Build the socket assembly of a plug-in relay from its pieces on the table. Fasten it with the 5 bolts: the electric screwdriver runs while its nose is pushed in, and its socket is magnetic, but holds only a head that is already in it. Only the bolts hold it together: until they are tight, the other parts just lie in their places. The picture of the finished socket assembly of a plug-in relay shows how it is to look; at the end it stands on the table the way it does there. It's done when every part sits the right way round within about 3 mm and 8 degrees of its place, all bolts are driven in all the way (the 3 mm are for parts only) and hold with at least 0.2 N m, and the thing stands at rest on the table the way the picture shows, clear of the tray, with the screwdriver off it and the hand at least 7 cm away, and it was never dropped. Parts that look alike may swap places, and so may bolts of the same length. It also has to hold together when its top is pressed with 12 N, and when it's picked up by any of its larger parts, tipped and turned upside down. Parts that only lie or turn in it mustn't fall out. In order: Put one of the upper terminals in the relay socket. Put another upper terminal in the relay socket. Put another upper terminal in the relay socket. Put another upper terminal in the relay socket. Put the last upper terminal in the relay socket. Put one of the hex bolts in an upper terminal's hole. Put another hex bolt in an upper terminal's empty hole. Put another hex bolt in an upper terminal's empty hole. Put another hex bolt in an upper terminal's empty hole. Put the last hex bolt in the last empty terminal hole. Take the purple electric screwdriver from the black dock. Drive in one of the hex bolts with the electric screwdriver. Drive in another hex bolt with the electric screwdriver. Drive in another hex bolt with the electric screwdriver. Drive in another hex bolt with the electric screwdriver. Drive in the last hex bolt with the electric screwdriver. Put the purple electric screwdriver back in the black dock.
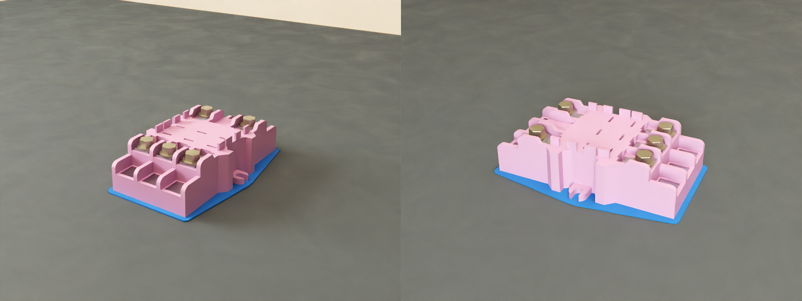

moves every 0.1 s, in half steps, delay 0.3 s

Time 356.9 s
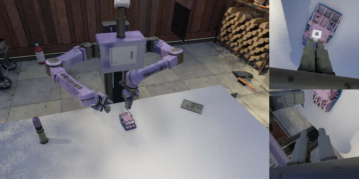C538 R468696464540575553459567438020e388653494 L495712471490598485583517554007e570647529

R391512454441500543500 L491540498494512485500
R403510458447500540500 L497526500498504493500
R426508468458500531500
R449506478473500522500 L502506501
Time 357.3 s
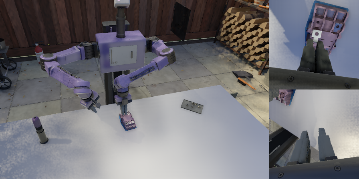C538 R448699456518595524447530421020e379649500 L490722470509597476592501539007e556645524

R471504488485500513500
Re495508504
hold
hold
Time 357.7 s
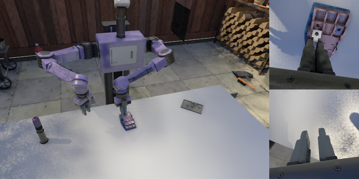C538 R437700451501600502444502417020e373648505 L490725470510596475593500538007e554646524

hold
hold
hold
hold
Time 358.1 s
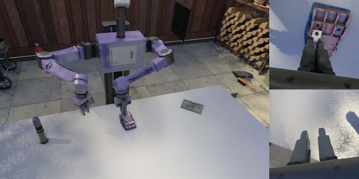C538 R436701451499600500444500417020e372649506 L490725470510596475593500538007e554646524

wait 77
L499504502
L499508502
L499510504
L499510504
L498510509
L495510509
L495510509
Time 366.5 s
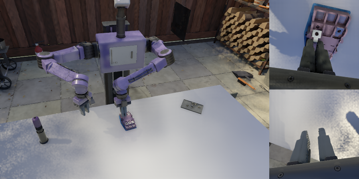C538 R436701451499600500444500417020e372649506 L490726470510596475593500538007e554647524

L495508506
L498506506
L499504502
hold
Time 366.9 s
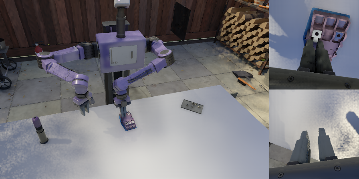C538 R436701451499600500444500417020e372649506 L490727472510596475593500538007e554647523

L500502500
hold
hold
hold
hold
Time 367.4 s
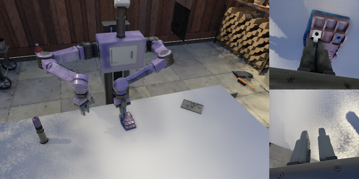C538 R436701451499600500444500417020e372649506 L489728472510596475593500538007e554648523

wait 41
L500500500500500500514
L500500500500500500507
hold
hold
hold
hold
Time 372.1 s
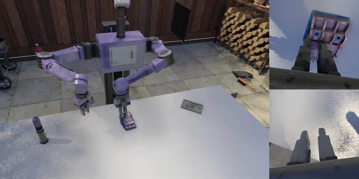C538 R436701451499600500444500417020e372649506 L489728472510596475593500538014e554648523

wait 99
R503500500501500498540
R507500498501502496540 L500496500
R514502495505506491540 L500490503
R527506491512514481527 L502478504
R545508487519520472500 L511472509499494502500
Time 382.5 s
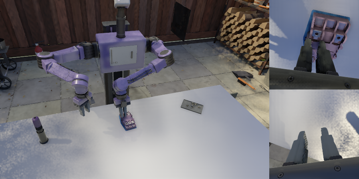C538 R436701451500600500444500417044e372649506 L489728472510596475593500538014e554648523

R565512482528528461500 L530470513499484504500
R575512477533534454500 L554476519501468508516
R579512475538538451500 L580486527502452514500
R581510474541538450500 L598496533502440517500e599508536
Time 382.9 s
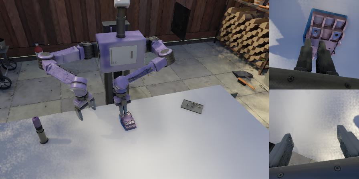C538 R440702449511599507438512422086e374650504 L490725473510596475592500539014e555646524

R579510473545536451500 L612504538501432518500
R579508473547534453500 L619506539501428518500
R579506473550532455500 L624508539502426517500
R577504476550530458500 L625508538502426517500
